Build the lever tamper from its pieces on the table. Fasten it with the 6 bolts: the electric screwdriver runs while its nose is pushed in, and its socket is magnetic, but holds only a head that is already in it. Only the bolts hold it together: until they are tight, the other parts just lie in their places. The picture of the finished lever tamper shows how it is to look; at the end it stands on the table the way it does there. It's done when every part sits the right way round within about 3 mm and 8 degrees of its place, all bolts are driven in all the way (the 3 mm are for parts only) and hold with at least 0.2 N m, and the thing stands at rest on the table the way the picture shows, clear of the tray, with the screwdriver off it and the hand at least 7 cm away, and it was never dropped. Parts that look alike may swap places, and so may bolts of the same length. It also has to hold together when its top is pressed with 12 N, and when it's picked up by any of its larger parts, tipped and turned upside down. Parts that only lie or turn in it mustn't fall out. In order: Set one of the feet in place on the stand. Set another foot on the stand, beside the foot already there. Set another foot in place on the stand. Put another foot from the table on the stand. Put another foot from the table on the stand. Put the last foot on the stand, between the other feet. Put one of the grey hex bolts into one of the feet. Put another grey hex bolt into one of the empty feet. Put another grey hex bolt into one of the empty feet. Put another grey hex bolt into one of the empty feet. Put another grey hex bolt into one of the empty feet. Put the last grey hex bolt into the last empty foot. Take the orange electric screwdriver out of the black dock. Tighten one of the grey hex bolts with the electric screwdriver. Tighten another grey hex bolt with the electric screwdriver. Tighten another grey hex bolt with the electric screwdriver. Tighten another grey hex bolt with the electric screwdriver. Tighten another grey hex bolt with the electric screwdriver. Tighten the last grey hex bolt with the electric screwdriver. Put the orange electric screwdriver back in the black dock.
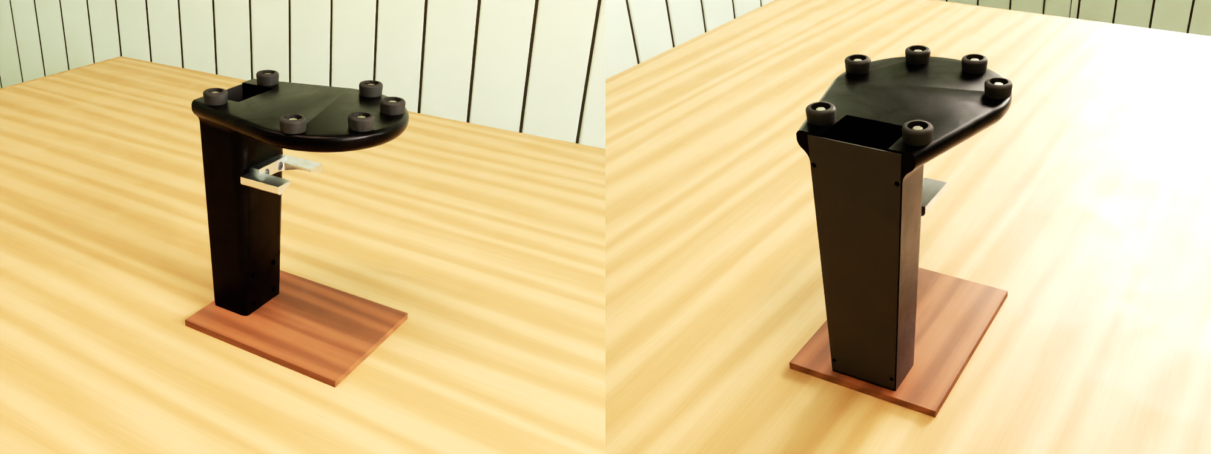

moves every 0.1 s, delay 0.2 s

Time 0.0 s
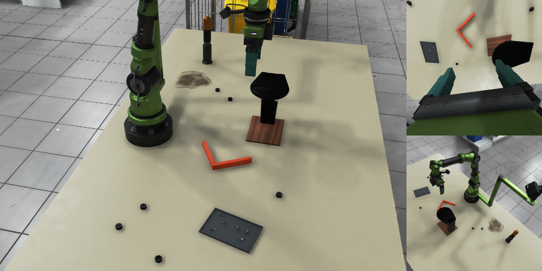C537 R539640515500600500523500597094e467593544

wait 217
R500498500
R500495500
R501492499
R502491497500501500484
R504496491500504500500
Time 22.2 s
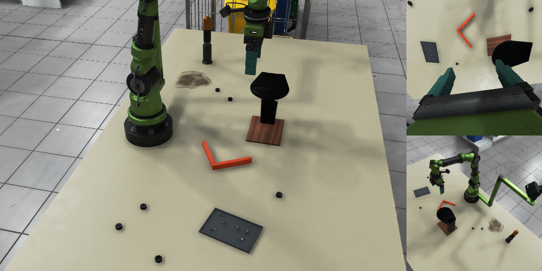C537 R539638515500600500523500597094e467593544

R506503484500508500469
R508511479500513499500
R509518476499517498467
R511525475498519497500
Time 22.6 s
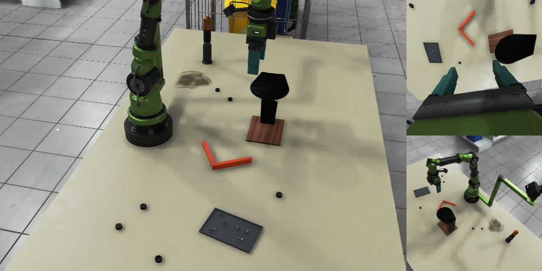C537 R541639509500600500534500594067e471594541

R512530475498521497484
R512534475499522498500
R512537475499522499500
R510540478499521499500
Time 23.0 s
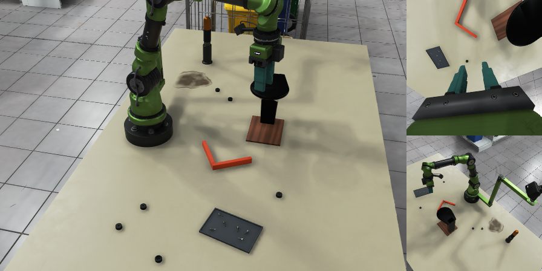C537 R546652498503600497561500579036e477596538

R509542479499521499500
R510542480499520499500
R510541480499520499500
R508541481500520499500
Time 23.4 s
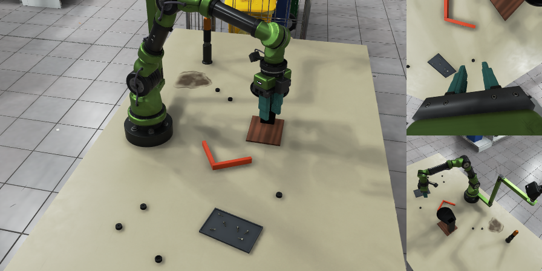C537 R551670488502600495583501556036e485600533

R508542483500520500500
R509543484500521500500
R510543485501521500500
R509543486501520500500
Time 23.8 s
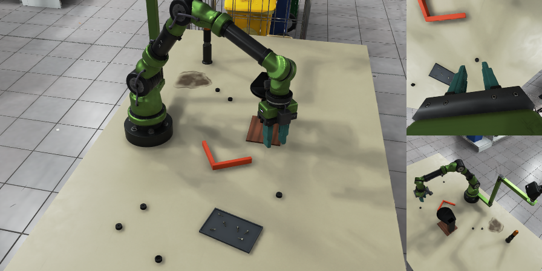C537 R555689481501600495596501528036e495607528

R508541487501519500500
R506538489502519499500
R505534490502518499500
R503528492502515500500
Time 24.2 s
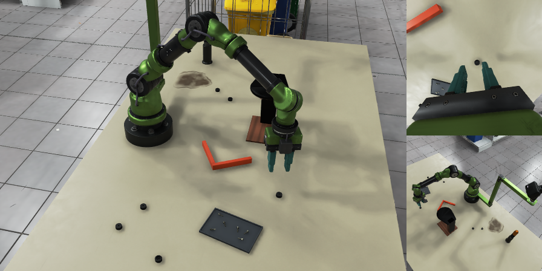C537 R558707475499600497600501498036e505617522

R502521494501512500500
R501515496501508499500
R502509498501504499500
R501504499500502500500
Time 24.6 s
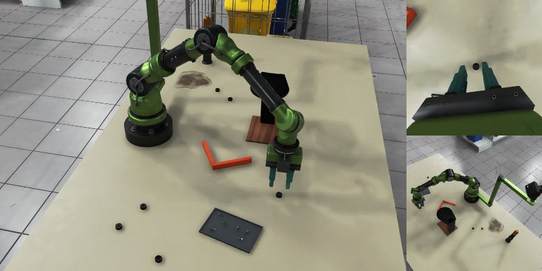C537 R559717472499600500598501479036e509623519

hold
hold
hold
hold
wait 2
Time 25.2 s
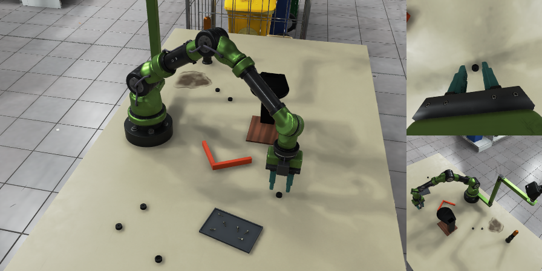C537 R560718472499600500597501478036e510624519

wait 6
R500501500500500500503
R500502500
R500504500500500500497
R500508500
R500510500
R500510500500500500497
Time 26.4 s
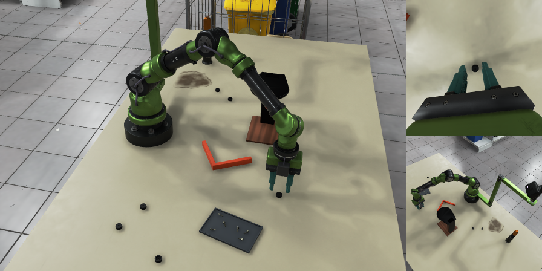C537 R560719472499600500597501478039e510624519

R500509500
R500506499500500500497
R500503499500500500497
hold
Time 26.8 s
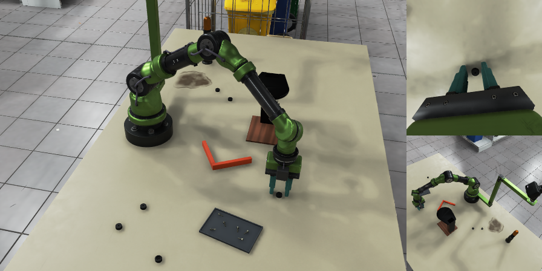C537 R560723472499600500597501478036e511626518

hold
R500500500500500500497
hold
hold
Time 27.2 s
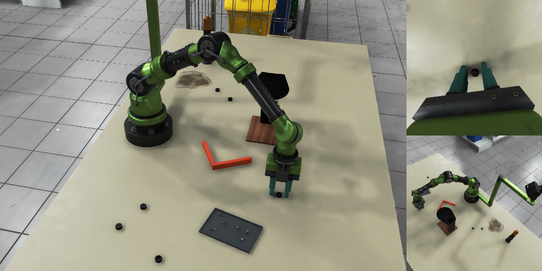C537 R560724472499600500598501478033e511626518

hold
R500500500500500500497
hold
R500500500500500500497
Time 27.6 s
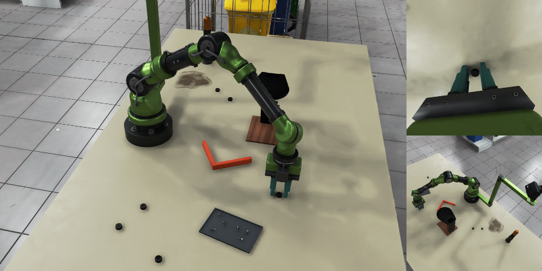C537 R560724472499600500598501478025e511626518

hold
R500500500500500500497
hold
R500500500500500500497
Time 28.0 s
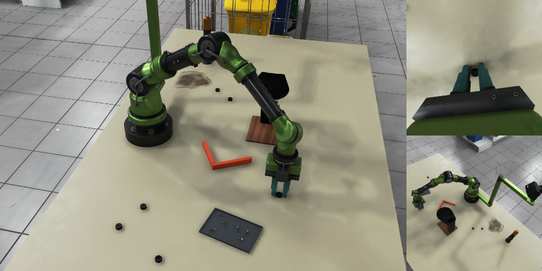C537 R560724472499600500598501478019e511626518

hold
R500500500500500500497
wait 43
R500499500
R500497500
R500492501501500499500
R500486503502500499500
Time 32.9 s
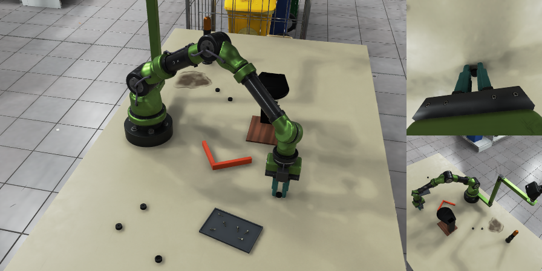C537 R560723472499600500598501478018e511626518

R499480508505501499500
R498476516510502498500
R497472522515502496500
R496468526518501495500
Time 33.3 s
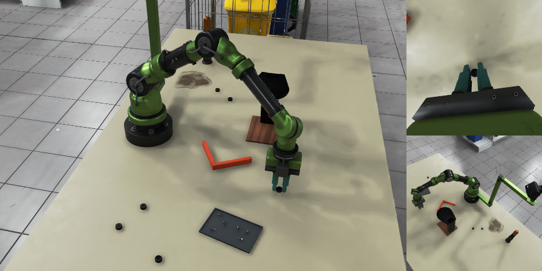C537 R559716475501600506597500477018e508622518

R495465529520501495500
R494464531521501495500
R494464532522500494500
R495464533522499494500
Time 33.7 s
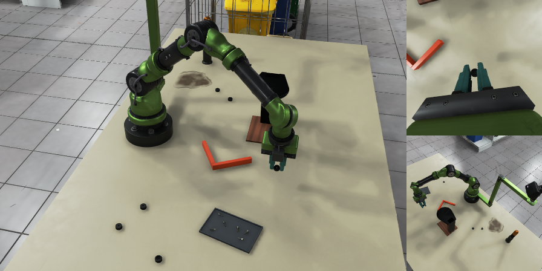C537 R557702486508594532597500475018e499615516

R494464533522499494500
R492464534522498495500
R491465535522498495500
R492467536523498494500
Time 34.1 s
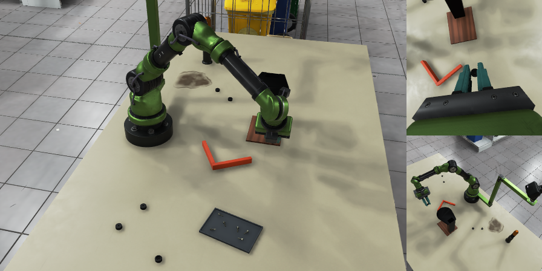C537 R554686500516578560597500475018e492611515

R492468537523498494500
R491469537523498495500
R491472538523498495500
R492477540524499495500
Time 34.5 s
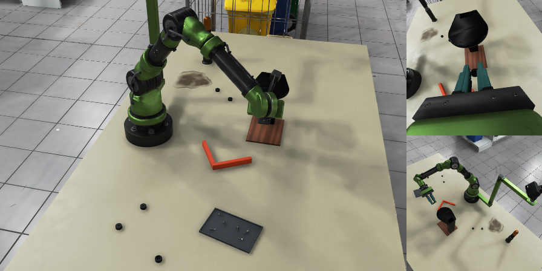C537 R551672516519553583598500478018e487607515

R494484541523500495500
R495493539521501495500
R496501535517502496500
R498507529513503497500
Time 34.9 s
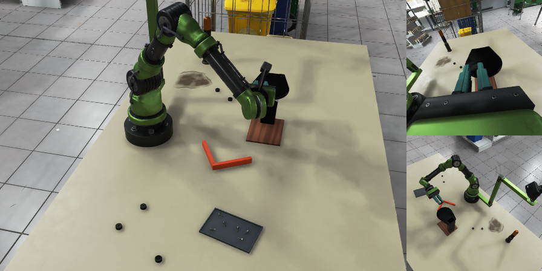C537 R547663533521520596598500478018e485606516

R499508521509502498500
R500506513506501499500
R501503507
hold
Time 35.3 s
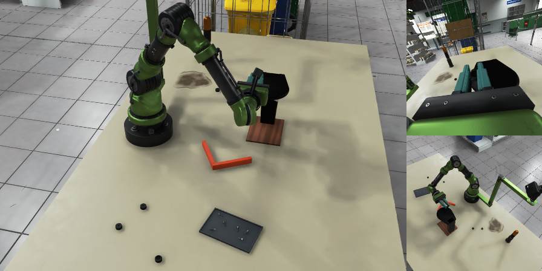C537 R546665545525502597597500475018e487607516

R500500500500500500500
hold
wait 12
R500502500
R500503500
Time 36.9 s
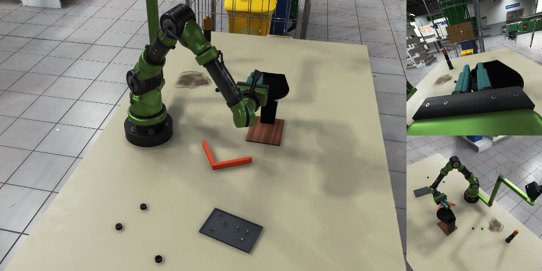C537 R546666546525500597597500475018e487607516

R501505500
R501507500
R500508499
R500507499
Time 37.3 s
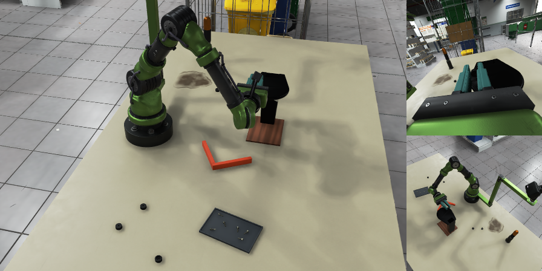C537 R547668546525500597597501475018e488609515

R501505500
R500503500500500500507
hold
hold
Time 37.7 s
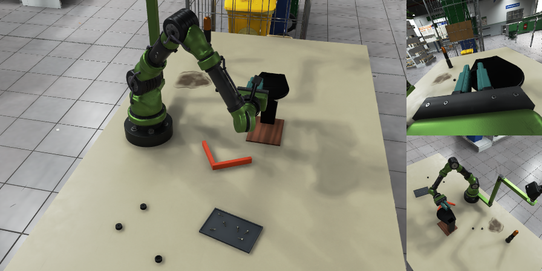C537 R547670546525500597597501475018e489610513

hold
hold
hold
hold
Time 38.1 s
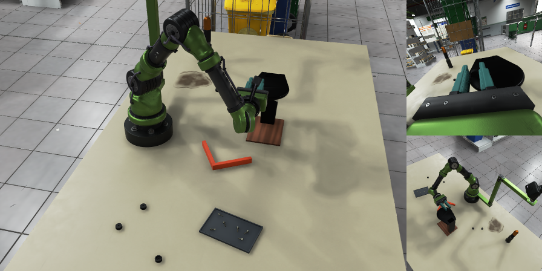C537 R546670546525500597597501475025e489610513

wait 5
R501500500499500500500
R501500501496500501500
R500500502491500502500
R500500502486500504500
R500500502481500506500
R501500502477500507500
